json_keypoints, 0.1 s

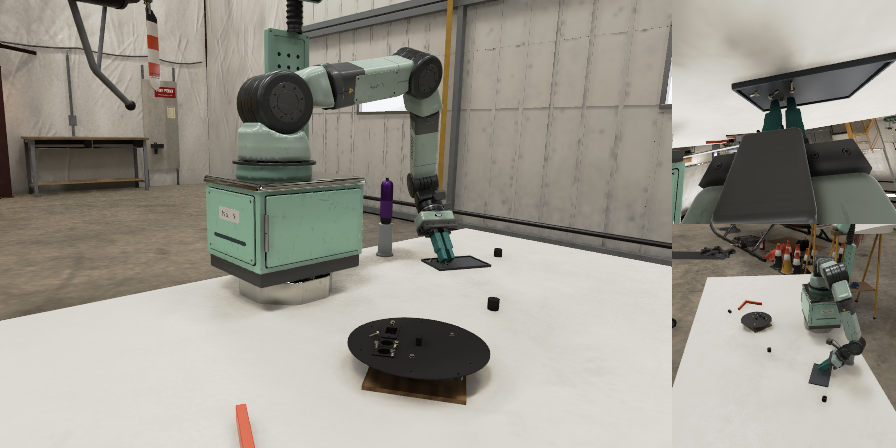R 90 429 783, 60 -26 -76, 39 92 0, 10. Camera 806 -572 1091, -74 65 -19, 66 75 2
{"arm": {"points": [18.3, 459.8, 874.5, 83.9, 415.4, 783.2, 95.7, 443.0, 783.2]}}

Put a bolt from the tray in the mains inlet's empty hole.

{"arm": {"points": [18.1, 459.7, 871.6, 83.7, 415.3, 780.2, 95.5, 443.0, 780.2]}}
